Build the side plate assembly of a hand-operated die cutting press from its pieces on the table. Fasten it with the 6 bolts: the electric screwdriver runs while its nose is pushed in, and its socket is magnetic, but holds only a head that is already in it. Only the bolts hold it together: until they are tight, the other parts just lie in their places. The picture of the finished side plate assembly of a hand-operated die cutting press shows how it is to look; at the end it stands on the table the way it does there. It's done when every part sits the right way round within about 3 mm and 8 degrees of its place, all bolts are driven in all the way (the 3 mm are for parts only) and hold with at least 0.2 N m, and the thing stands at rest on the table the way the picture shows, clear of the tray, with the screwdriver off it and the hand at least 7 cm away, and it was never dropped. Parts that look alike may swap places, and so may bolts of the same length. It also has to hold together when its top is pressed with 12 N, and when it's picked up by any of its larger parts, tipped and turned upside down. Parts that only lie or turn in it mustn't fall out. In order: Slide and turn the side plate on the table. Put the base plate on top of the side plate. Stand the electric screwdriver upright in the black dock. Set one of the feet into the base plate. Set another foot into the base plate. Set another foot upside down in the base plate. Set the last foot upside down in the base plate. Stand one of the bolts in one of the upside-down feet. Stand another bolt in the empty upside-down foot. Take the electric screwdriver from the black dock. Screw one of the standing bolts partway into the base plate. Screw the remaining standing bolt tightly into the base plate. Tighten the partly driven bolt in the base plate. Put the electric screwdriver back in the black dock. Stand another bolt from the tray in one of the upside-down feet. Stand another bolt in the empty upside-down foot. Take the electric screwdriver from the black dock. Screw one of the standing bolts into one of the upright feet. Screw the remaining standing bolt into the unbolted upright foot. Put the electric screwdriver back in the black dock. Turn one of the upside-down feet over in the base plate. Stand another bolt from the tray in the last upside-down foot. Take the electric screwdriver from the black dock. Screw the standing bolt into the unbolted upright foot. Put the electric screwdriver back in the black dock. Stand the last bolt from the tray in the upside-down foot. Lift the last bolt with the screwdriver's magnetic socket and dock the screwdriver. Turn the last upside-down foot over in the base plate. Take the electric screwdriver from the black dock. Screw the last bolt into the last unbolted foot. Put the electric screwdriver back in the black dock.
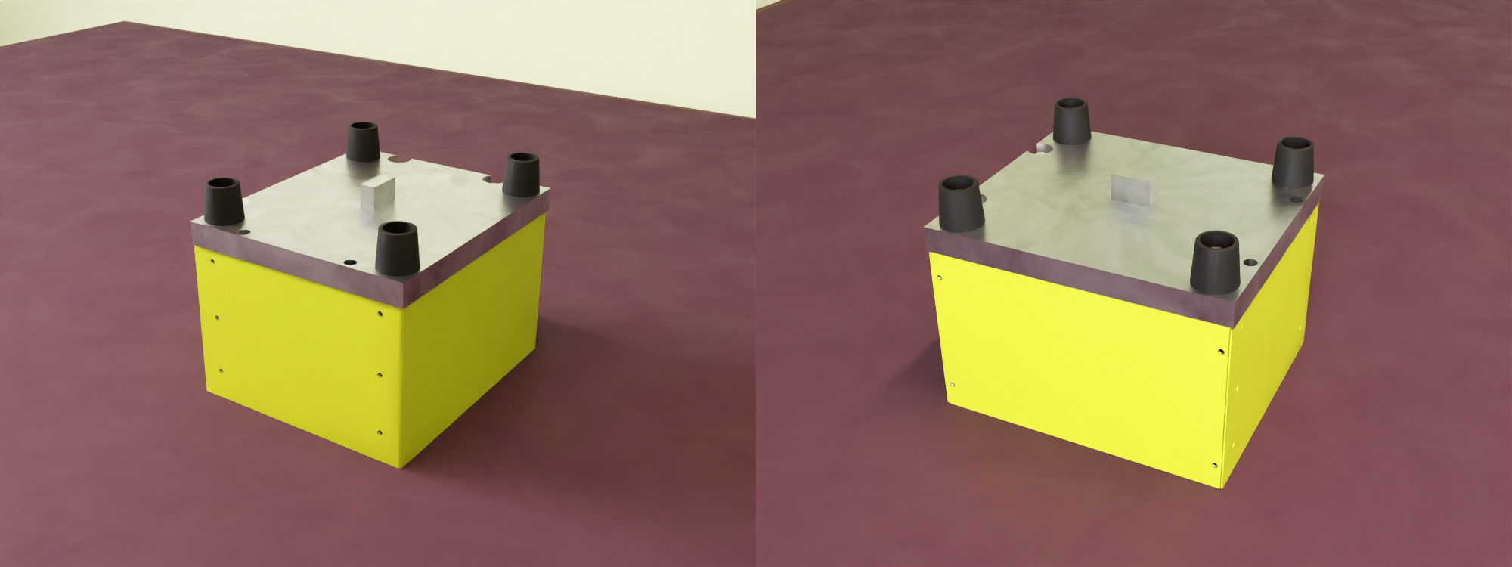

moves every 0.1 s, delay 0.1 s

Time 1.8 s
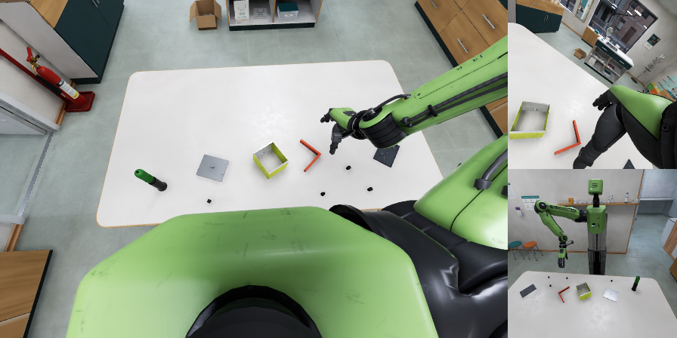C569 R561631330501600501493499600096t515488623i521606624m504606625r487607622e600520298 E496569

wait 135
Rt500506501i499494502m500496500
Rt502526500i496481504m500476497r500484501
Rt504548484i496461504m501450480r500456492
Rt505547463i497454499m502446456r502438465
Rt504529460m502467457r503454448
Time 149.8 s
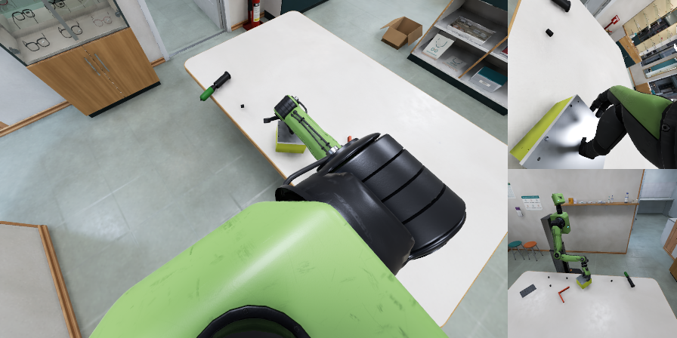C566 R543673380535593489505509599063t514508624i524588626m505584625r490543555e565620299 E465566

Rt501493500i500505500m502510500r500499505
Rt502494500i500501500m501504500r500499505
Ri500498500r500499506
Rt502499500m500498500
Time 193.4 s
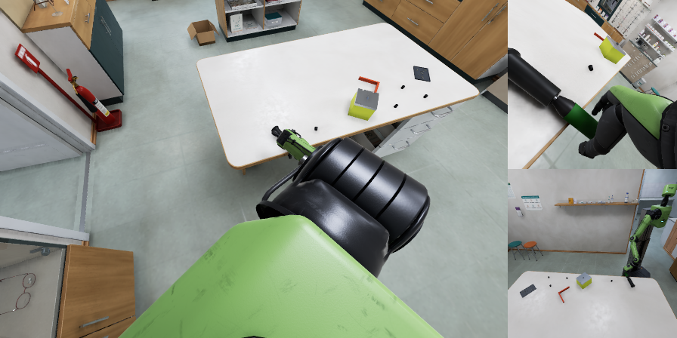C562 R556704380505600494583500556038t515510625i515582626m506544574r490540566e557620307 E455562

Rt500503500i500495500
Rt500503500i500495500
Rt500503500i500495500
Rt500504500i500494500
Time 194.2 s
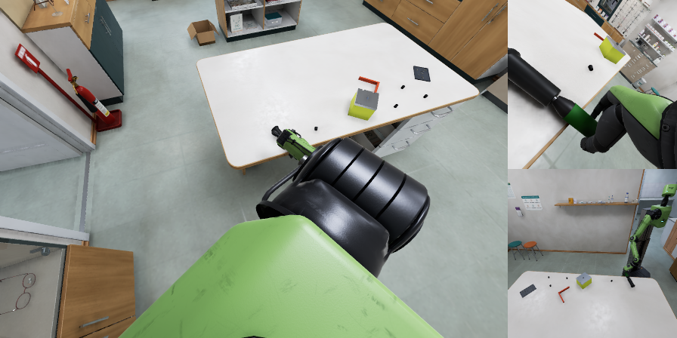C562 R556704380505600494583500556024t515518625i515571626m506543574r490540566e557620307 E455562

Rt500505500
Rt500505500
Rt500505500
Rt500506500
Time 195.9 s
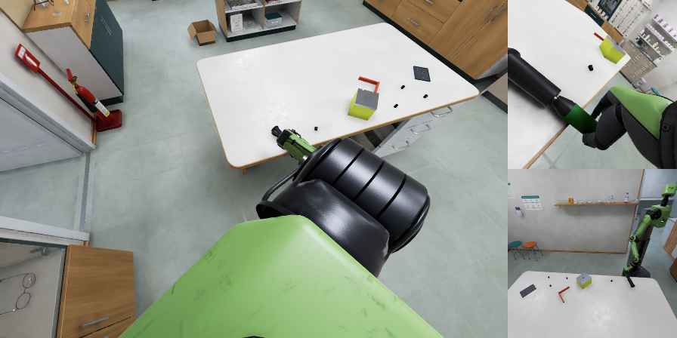C562 R556704380505600494583500556017t515525624i515570625m506544564r490541557e557620307 E455562

Rm500501499r500501499
hold
Rr500501500
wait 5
R500499500
R500498501499500499500
R499496501
R499495501499500498500
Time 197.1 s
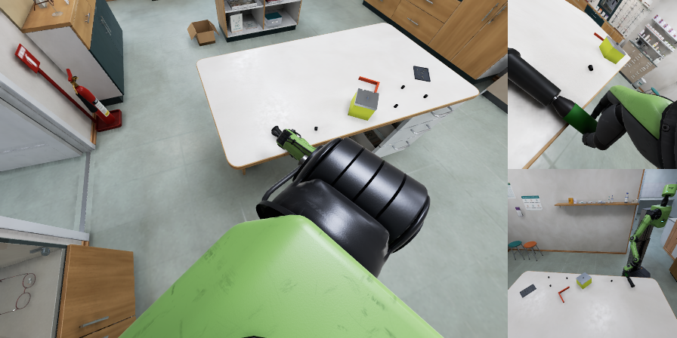C562 R556704380505600493583500556017t515525624i515570625m506545563r490543556e557620307 E455562

R500494501499500498500
R500492501498500498500t501522493
R500490502498500498500
R499489502498500498500
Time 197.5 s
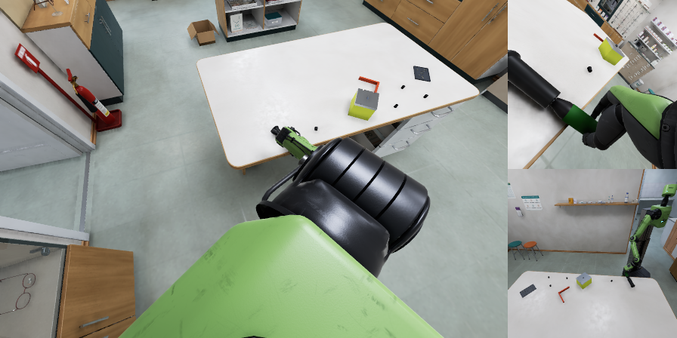C562 R556702380508599491583499556017t515525624i515570625m506545563r490543556e557620308 E455562

R499488502498500498500
R498488503498500498500
R498488503498500498500
R497487504498500498500
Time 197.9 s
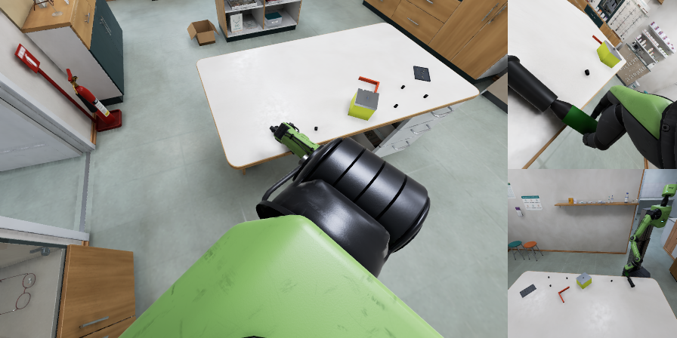C562 R556697381511599488583497556017t514526624i515570625m506545563r490543556e556619309 E455562

R496484505499500498500t503522493
R495484505499500498500
R495484505
R495485505499500499500
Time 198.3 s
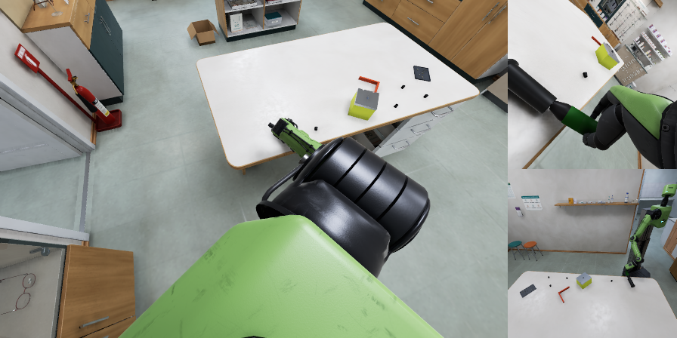C563 R555693382514598485583497556017t514525624i515570625m506545563r490543556e556618311 E455562

R496486505499500499500
R496487505500500499500
R497490504
R498492503
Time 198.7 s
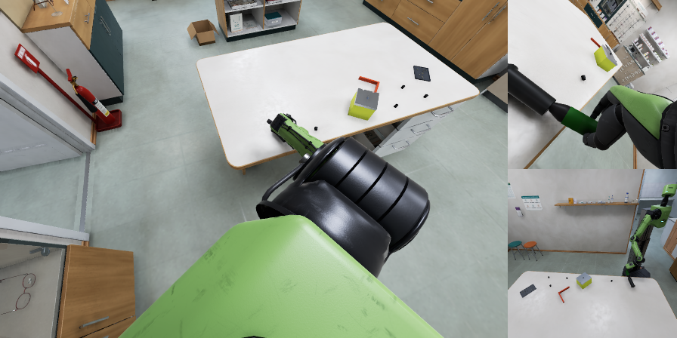C563 R554689383516597483583496555017t514526624i515570625m506545563r490543556e555617313 E455562

R498494502
hold
R498496501500500500500
hold
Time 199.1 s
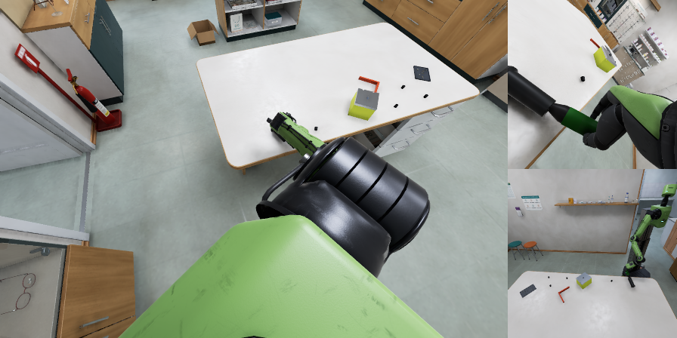C563 R554688383516597483583496555017t514525624i515570625m506545563r490543556e555617313 E455562

hold
Rt504522493
hold
hold
R498495502
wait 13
Rt504522493
hold
hold
hold
hold
hold
hold
hold
Rt505522493
hold
hold
hold
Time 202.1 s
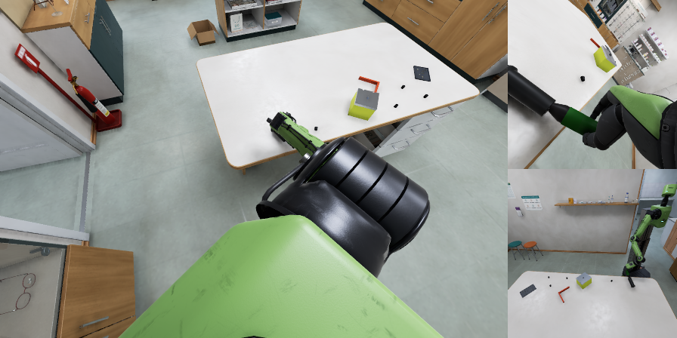C563 R554688383516597482583496555017t515525624i515570625m506545563r490543556e555617313 E455562

hold
Rt500513496i501489496
R500502499i501494498
Ri501493498
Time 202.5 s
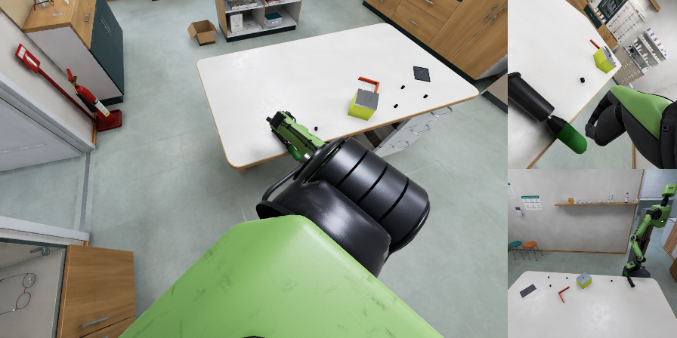C562 R554687384516597483583495555000t518542620i517553621m506545562r490543556e555617314 E455562

Rt499508498i501492498
Rt500509497i501491497
Rt500510496i502489496
Rt500511496
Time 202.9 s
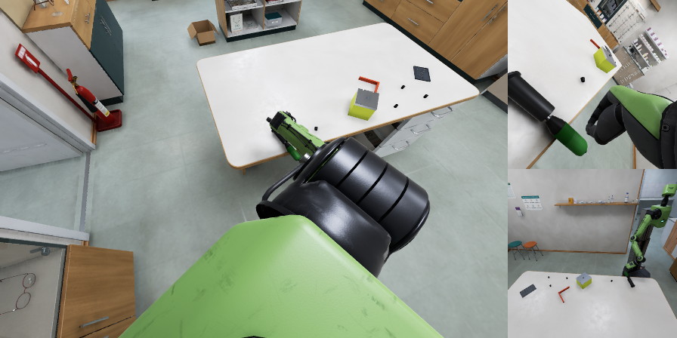C562 R554688384516597483583496555000t517543621i517553622m506545562r490543556e555617314 E455562

hold
Ri502488495
hold
Rt501512496
Ri502487495
hold
Rt500513494i502486494
Ri502486494
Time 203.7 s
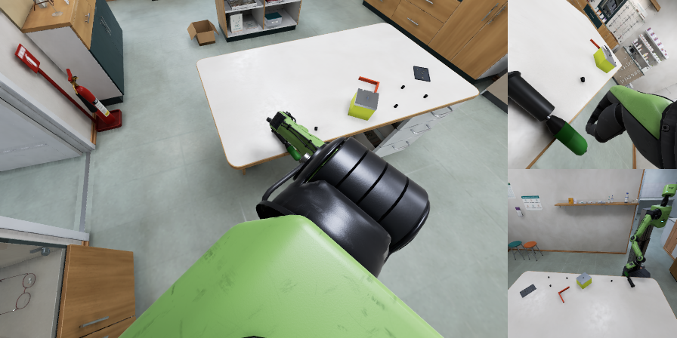C562 R554688384516597483583496555000t517543622i517553623m506545562r490543556e555617314 E455562

hold
hold
Ri502485494
hold
Rt501514494
Ri503485493
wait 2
Rt501515494
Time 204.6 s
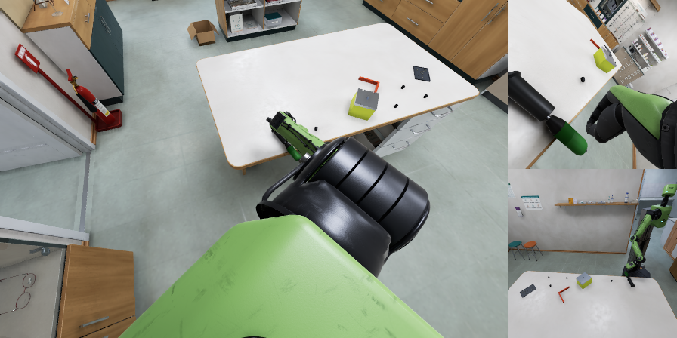C562 R554688384516597483583496555000t517543622i518552624m506545563r490543556e555617314 E455562

Ri501485493
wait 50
R500498500t501513494i501486493
R499494500501501499500t499499500i499500499m500499504r500499503
R498489501501502499500t499495501i499503500m500500507r500499505
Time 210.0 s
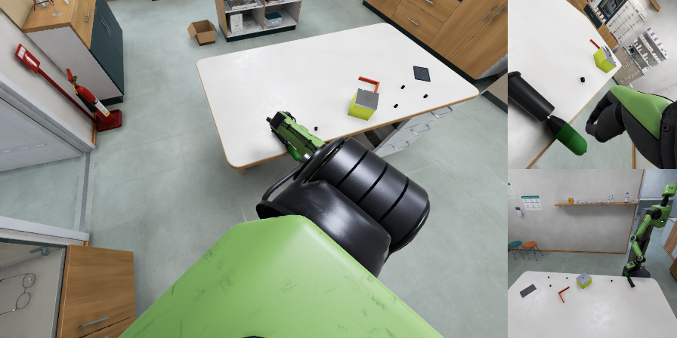C562 R554687384516597483583495555000t517543622i519552624m506545563r490543556e555617314 E455562

R495485503501503499500t498480502i497518502m500499509r500497509
R489484507502502501500t498473502i497526502m500499508
R480489510503497504500t500469501i498530501m500499504r500499505
R472495512504491506500t500478500i499521500m500500502
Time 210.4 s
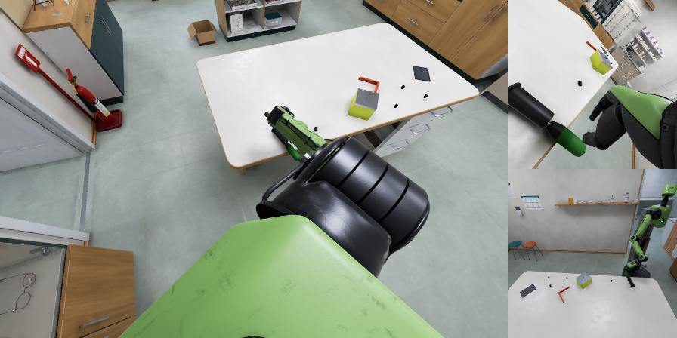C562 R550681386516598486585494553023t515521625i515574626m506543573r490540565e555616315 E455562

R468500514504487508500
R466500515505485508500
R463498515506485508500
R462495514506485508500
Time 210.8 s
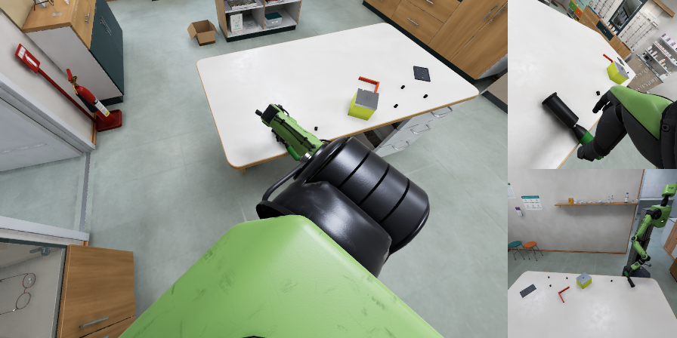C562 R537681393507600494573499568048t515504625i515590626m506543574r490540566e553617315 E455562

R462494512507485508500
R462494511507485508500
R461492512507485508500
R460489513508485508500
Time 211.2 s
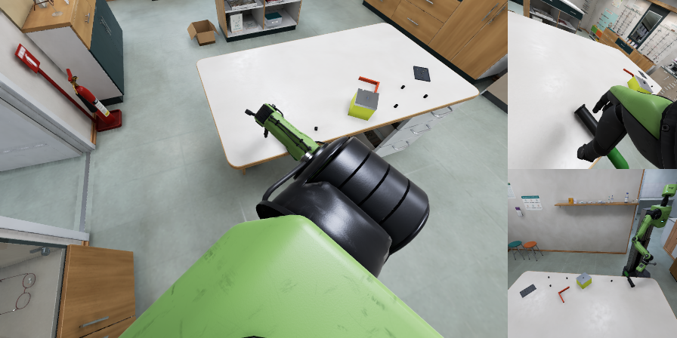C562 R520678399495600504556500583048t515503624i515590626m506543574r490540566e550618314 E455562

R460487512509485508500
R460486510509485507500
R460484508509486507500
R460480508510486507500
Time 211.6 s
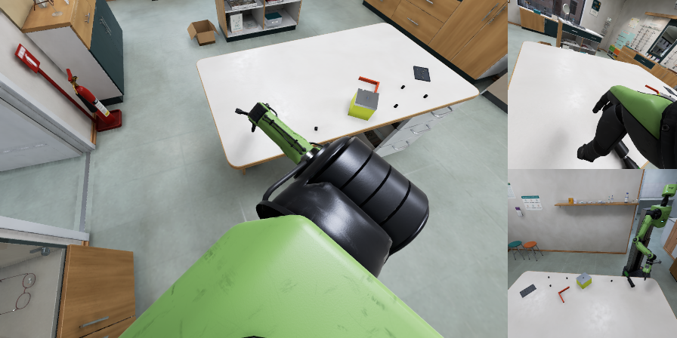C562 R502672404483598514537493593048t515503624i515590626m506543574r490540566e546620314 E455562

R461478506510486507500
R463478504511486506500
R464477503511487506500
R465478501511487507500
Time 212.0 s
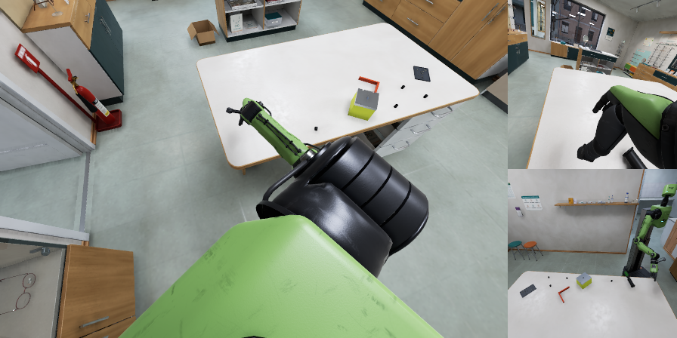C562 R485662407470592524518481597048t515503624i515590626m506543574r490540566e543621313 E455562

R466480498512487506500
R469484494512487505500
R474493489511486504500
R478503483511486502500
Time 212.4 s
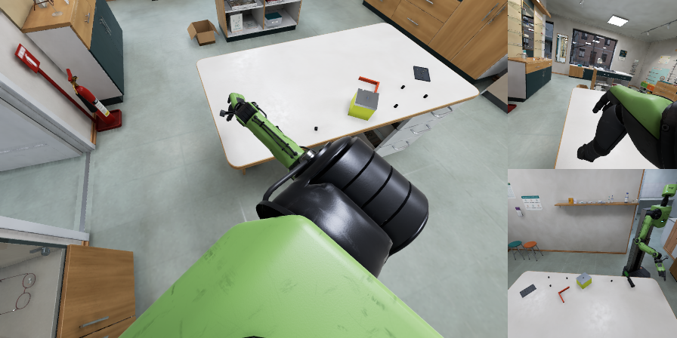C562 R471654406458585532502466594048t515503624i515590626m506543574r490540566e540623312 E455562

R482509478511486502500
R484510475512486502500
R485511474513486502500
R484510472513487502500
